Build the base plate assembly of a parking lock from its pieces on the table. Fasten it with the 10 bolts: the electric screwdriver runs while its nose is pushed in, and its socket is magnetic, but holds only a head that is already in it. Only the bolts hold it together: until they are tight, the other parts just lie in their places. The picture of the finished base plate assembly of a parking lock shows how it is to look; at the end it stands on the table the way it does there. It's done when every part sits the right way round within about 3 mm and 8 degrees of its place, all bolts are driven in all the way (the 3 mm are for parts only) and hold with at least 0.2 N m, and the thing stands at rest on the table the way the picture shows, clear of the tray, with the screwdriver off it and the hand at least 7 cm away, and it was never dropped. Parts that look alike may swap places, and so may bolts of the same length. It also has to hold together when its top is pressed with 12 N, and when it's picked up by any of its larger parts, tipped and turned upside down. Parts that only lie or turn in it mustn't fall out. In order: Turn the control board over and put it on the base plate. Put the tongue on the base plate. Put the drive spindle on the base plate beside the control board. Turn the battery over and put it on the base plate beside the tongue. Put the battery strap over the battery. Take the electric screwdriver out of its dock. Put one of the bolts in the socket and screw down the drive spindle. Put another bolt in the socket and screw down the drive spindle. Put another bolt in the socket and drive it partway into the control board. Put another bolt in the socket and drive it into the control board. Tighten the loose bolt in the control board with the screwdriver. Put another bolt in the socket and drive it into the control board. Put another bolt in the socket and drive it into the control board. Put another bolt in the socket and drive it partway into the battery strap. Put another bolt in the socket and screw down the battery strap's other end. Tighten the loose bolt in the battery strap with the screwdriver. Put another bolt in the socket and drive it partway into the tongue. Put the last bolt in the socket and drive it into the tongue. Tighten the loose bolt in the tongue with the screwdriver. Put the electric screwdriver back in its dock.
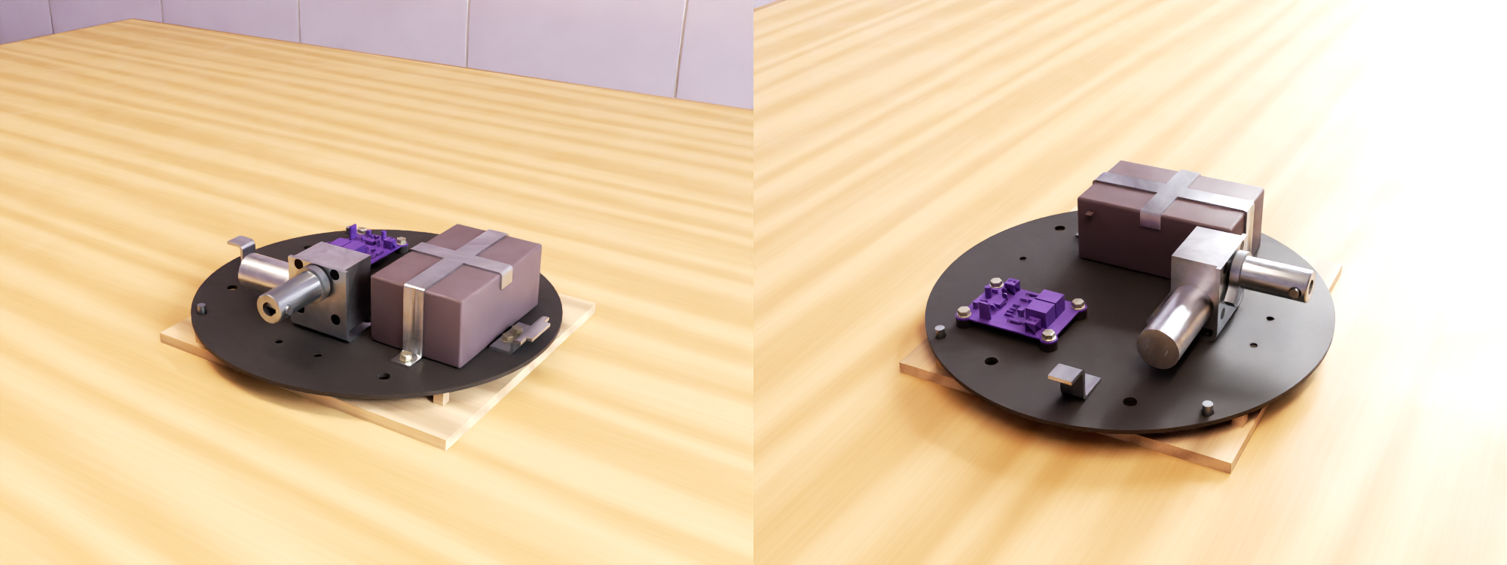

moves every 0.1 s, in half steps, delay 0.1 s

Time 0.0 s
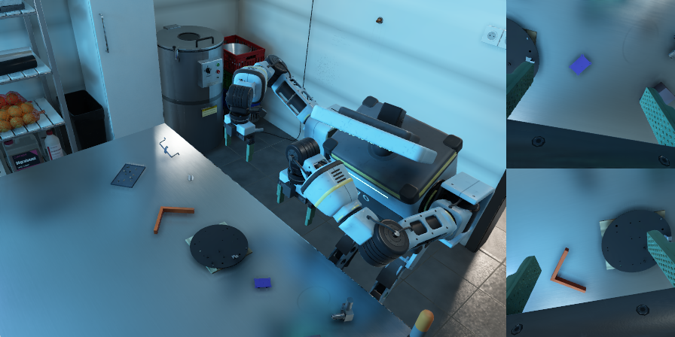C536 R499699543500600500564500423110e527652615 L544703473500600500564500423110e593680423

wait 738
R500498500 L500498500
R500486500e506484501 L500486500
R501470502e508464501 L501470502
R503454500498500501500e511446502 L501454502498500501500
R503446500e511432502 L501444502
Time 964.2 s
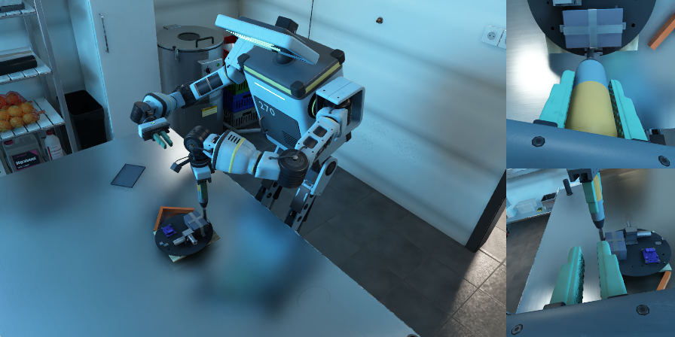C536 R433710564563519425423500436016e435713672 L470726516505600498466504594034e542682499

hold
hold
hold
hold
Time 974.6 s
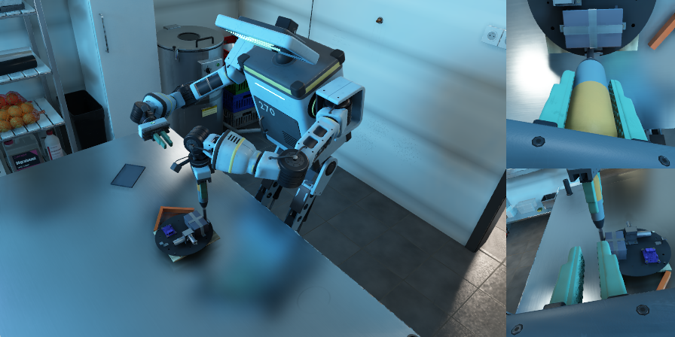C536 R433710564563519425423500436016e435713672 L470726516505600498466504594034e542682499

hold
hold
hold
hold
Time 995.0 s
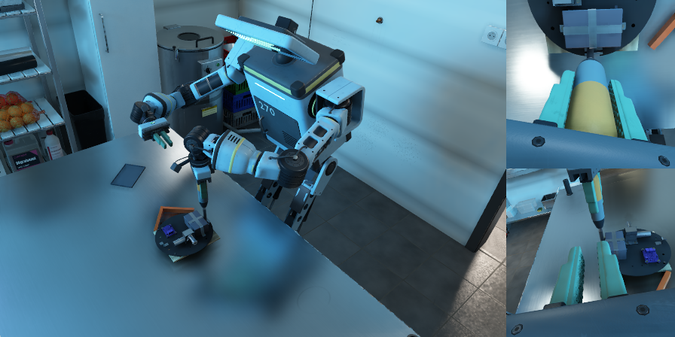C536 R433710564563519425423500436016e435713672 L470726516505600498466504594034e542682499

hold
hold
hold
hold
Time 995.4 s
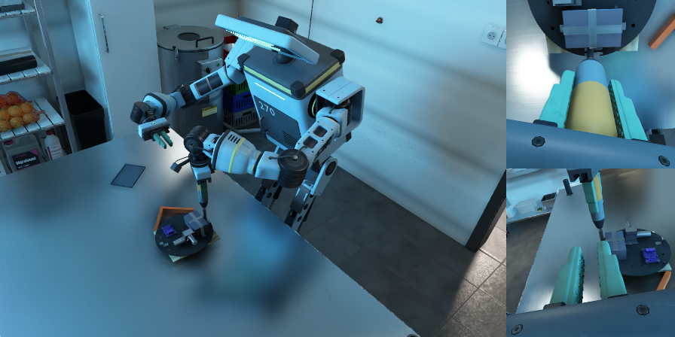C536 R433710564563519425423500436016e435713672 L470726516505600498466504594034e542682499

hold
hold
hold
hold
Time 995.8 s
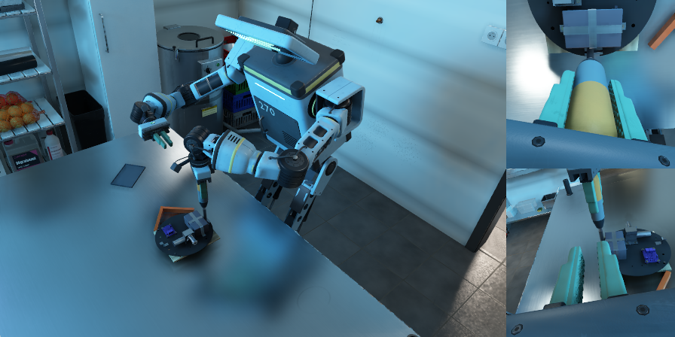C536 R433710564563519425423500436016e435713672 L470726516505600498466504594034e542682499

hold
hold
hold
hold
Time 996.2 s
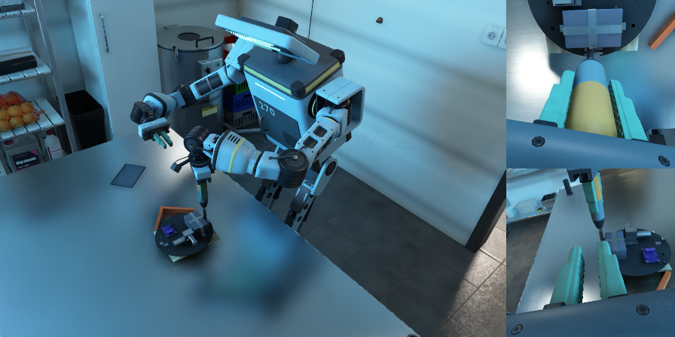C536 R433710564563519425423500436016e435713672 L470726516505600498466504594034e542682499

hold
hold
hold
hold
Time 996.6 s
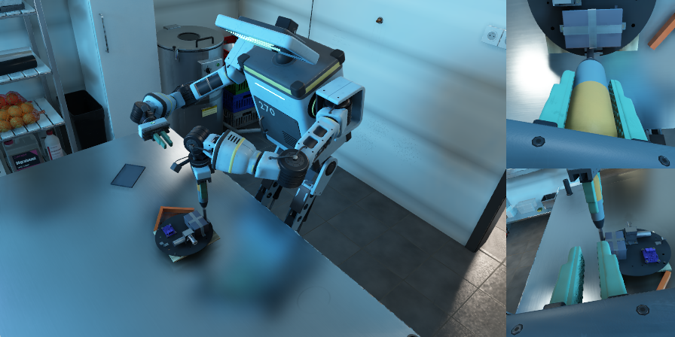C536 R433710564563519425423500436016e435713672 L470726516505600498466504594034e542682499

hold
hold
hold
hold
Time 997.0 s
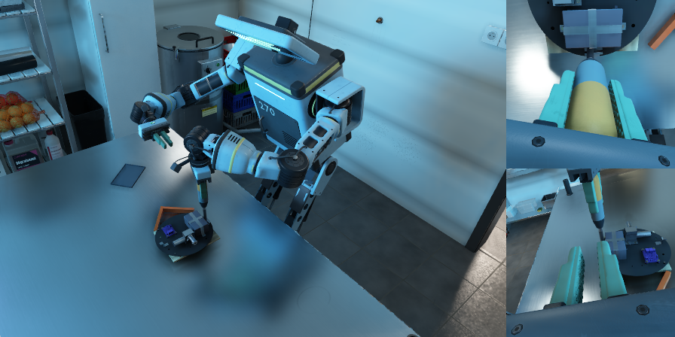C536 R433710564563519425423500436016e435713672 L470726516505600498466504594034e542682499

hold
hold
hold
hold
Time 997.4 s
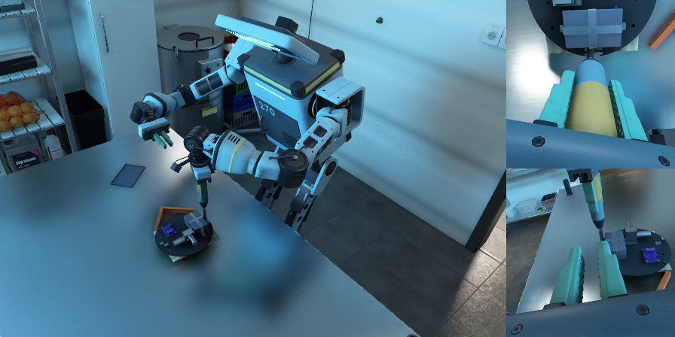C536 R433710564563519425423500436016e435713672 L470726516505600498466504594034e542682499

hold
hold
hold
L500488500
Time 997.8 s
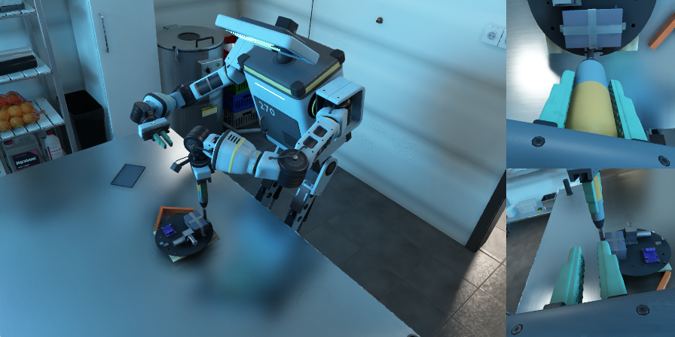C536 R433710564563519425423500436016e435713672 L470726516505600498466504594034e542682499

L500490497
L502494496496500505500
L502494496498500507500
L502494496
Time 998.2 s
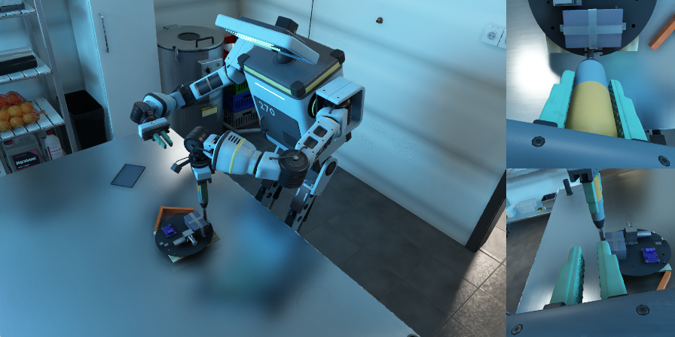C536 R433710564563519425423500436016e435713672 L470727515505600498466503594034e542682499

L504492495
L504492495495500506500
L502492496
L502492496498500507500
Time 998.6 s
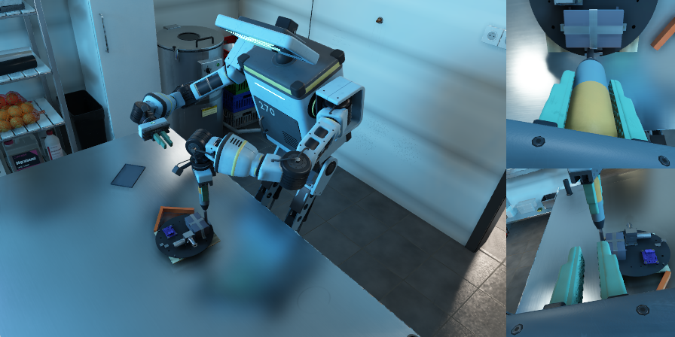C536 R433710564563519425423500436016e435713672 L471728514504600499466502594034e544683498

L502494496
L502494496
L502494496496500505500
L503492498498500507500
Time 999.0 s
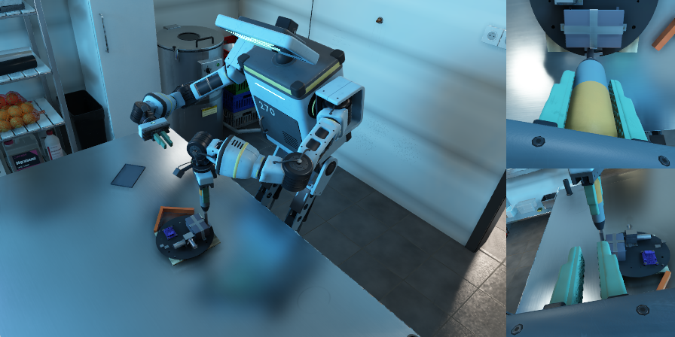C536 R433710564563519425423500436016e435713672 L471729513503600500466501594034e545684498

L503492498
L503494498
L502494496495500506500
L503492498
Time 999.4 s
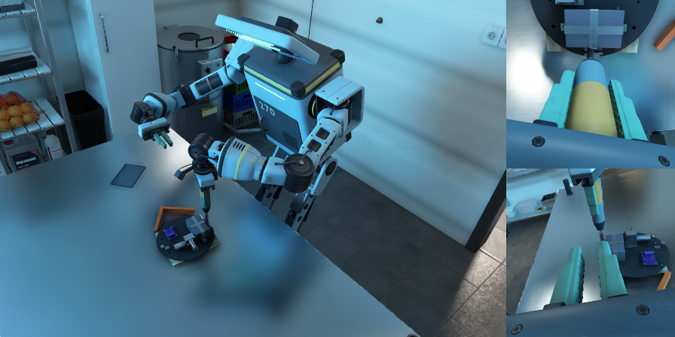C536 R433710564563519425423500436016e435713672 L472730513502600501466499594034e546684497

L502492499
L501494502
L501494502495500506500
L501494502
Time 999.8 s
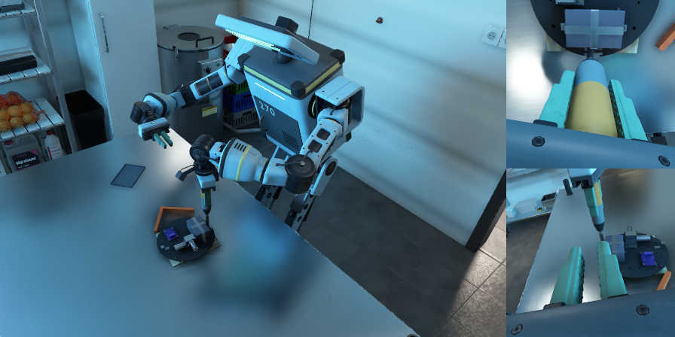C536 R433710564563519425423500436016e435713672 L473731513502600501466500594034e547685497

L501492502
L501494502
L503494500498500507500
L503494500
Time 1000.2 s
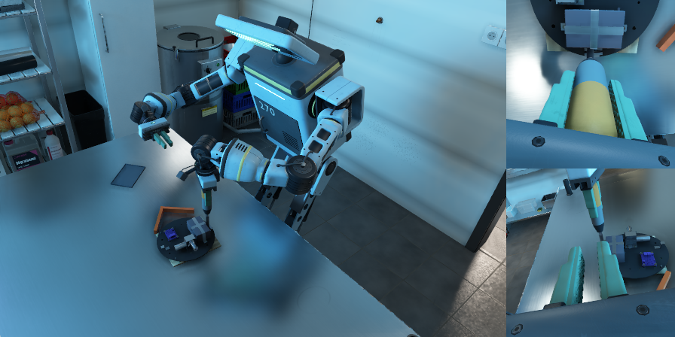C536 R433710564563519425423500436016e435713672 L473732513501600500466500594034e548686497

L501494502
L500496503
L502498503496500505500
L502498503
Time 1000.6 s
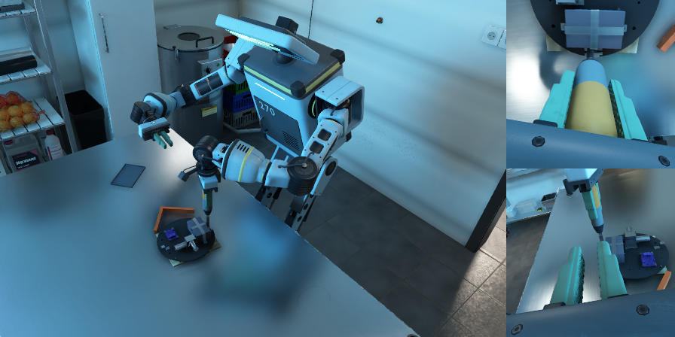C536 R433710564563519425423500436016e435713672 L474733513499600500466500594034e549686496

L501498502
L501496502
L501496502
L501496502
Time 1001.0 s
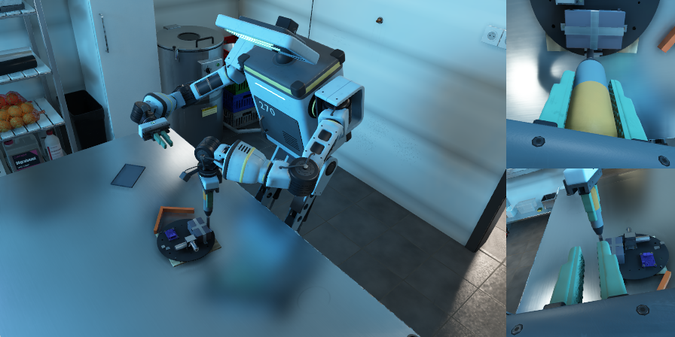C536 R433710564563519425423500436016e435713672 L474734514498600499466501594034e550687496

hold
L501498502498500501500
hold
hold
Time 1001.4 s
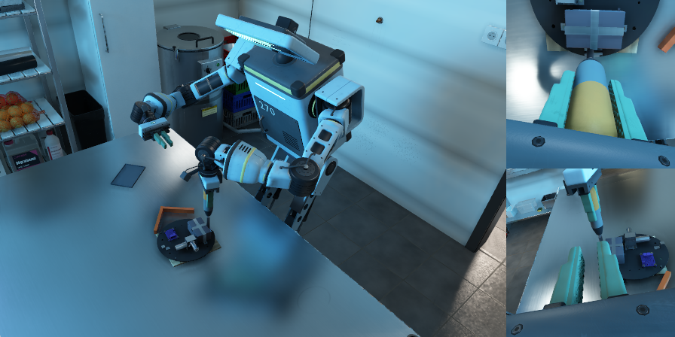C536 R433710564563519425423500436016e435713672 L475734514497600498466501594034e550687496

L500498500500500503500
hold
hold
hold
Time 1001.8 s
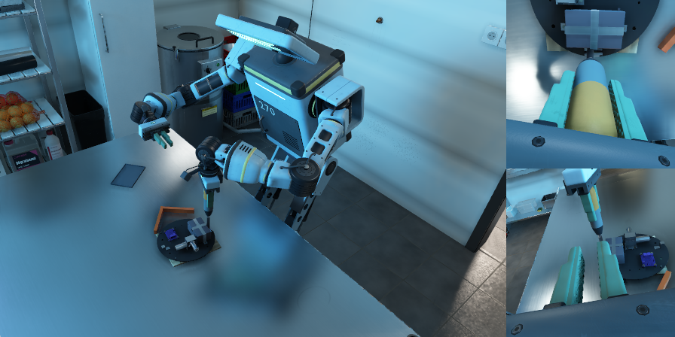C536 R433710564563519425423500436016e435713672 L475734514497600498466501594034e551687496

hold
hold
hold
hold
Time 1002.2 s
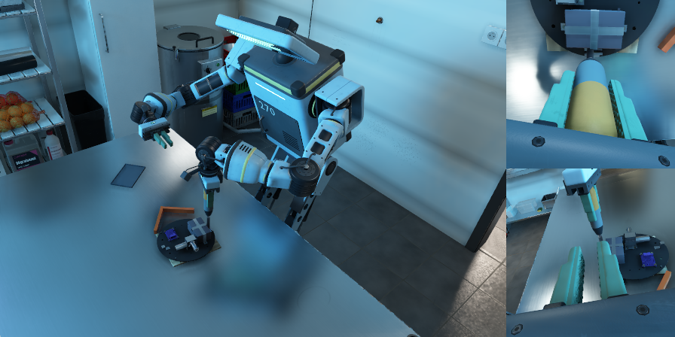C536 R433710564563519425423500436016e435713672 L475734514497600498466501594034e551687496

hold
hold
hold
hold
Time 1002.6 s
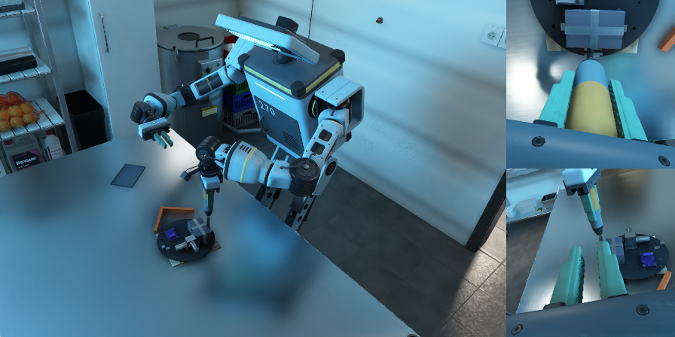C536 R433710564563519425423500436016e435713672 L475734514497600498466501594034e551687496

hold
hold
hold
hold
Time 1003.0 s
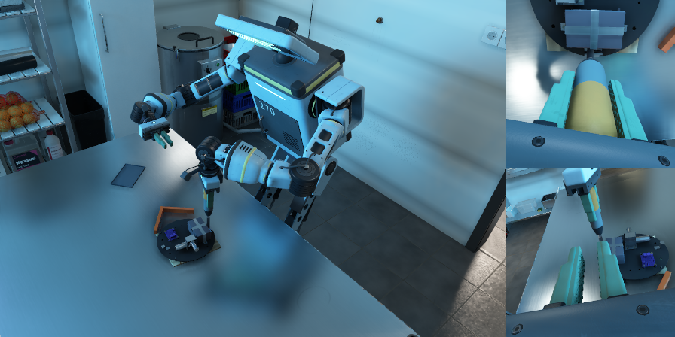C536 R433710564563519425423500436016e435713672 L475734514497600498466501594034e551687496

hold
hold
hold
hold
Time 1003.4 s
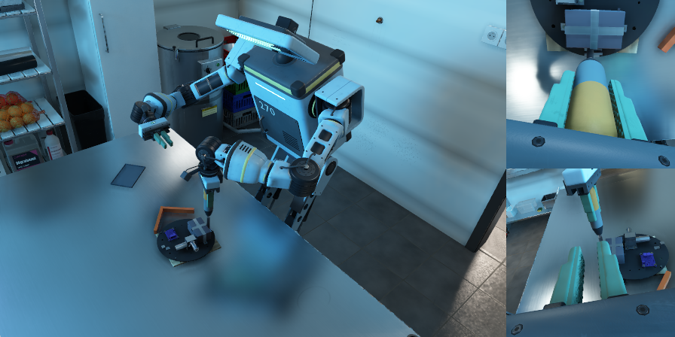C536 R433710564563519425423500436016e435713672 L475734514497600498466501594034e551687496

hold
hold
hold
hold
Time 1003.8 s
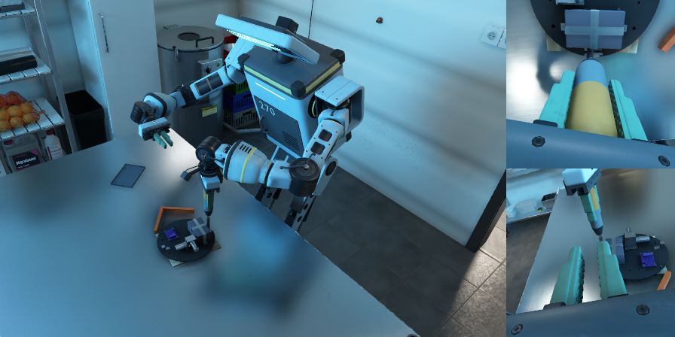C536 R433710564563519425423500436016e435713672 L475734514497600498466501594034e551687496

hold
hold
hold
hold
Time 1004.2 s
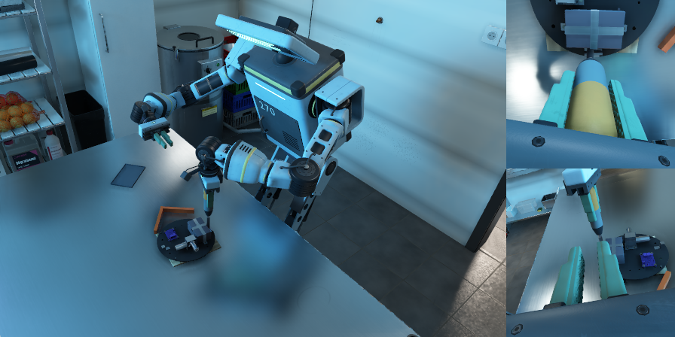C536 R433710564563519425423500436016e435713672 L475734514497600498466501594034e551687496

hold
hold
hold
hold
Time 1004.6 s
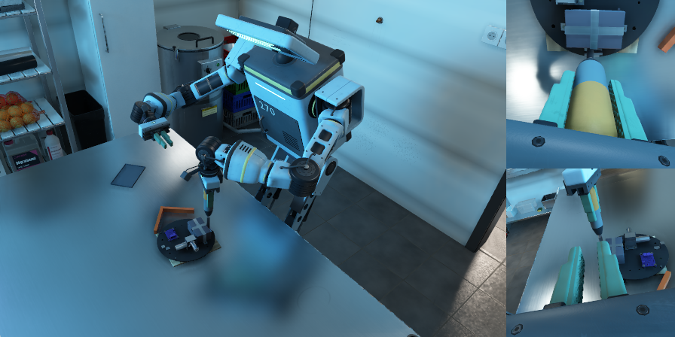C536 R433710564563519425423500436016e435713672 L475734514497600498466501594034e551687496

hold
hold
hold
hold
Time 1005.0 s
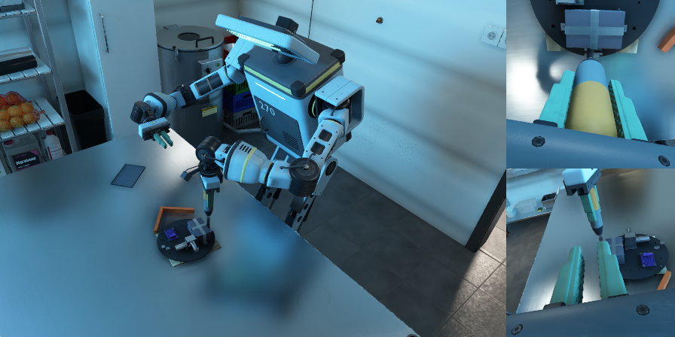C536 R433710564563519425423500436016e435713672 L475734514497600498466501594034e551687496

hold
hold
hold
hold
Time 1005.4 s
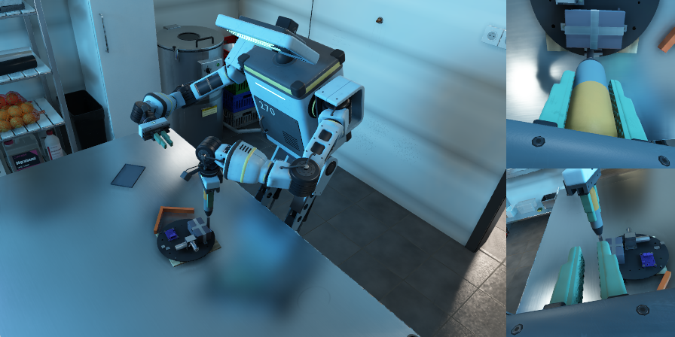C536 R433710564563519425423500436016e435713672 L475734514497600498466501594034e551687496

hold
hold
L500498500500500503500
hold
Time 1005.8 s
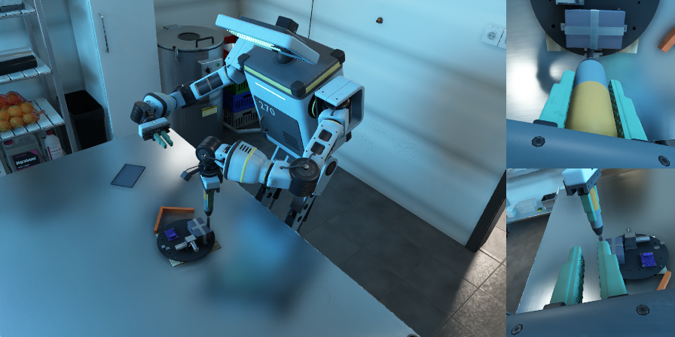C536 R433710564563519425423500436016e435713672 L475734514497600498466501594034e551687496

hold
hold
hold
hold
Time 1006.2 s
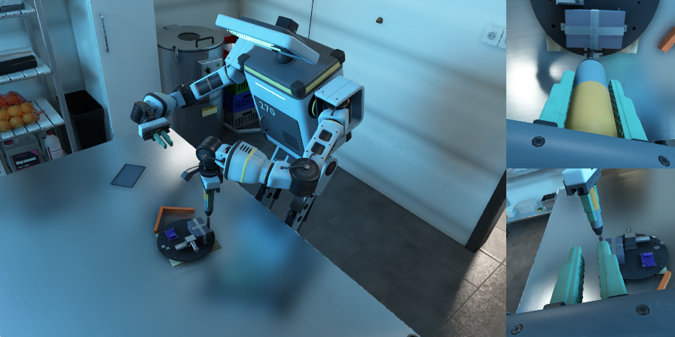C536 R433710564563519425423500436016e435713672 L475734514497600498466501594034e551687496

hold
hold
hold
hold
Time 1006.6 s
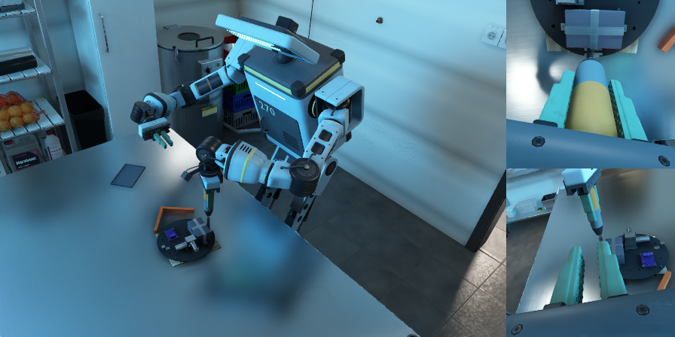C536 R433710564563519425423500436016e435713672 L475734514497600498466501594034e551687496

hold
hold
hold
hold
